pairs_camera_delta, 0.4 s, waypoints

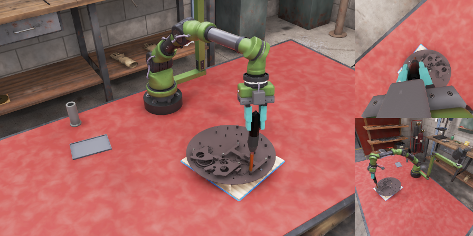R 226 20 1083, 6 92 38, -100 7 -1, 28. Camera 917, -6 -80 -59

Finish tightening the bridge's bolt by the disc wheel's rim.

position x=+1 y=+1 z=+1 grip=-28
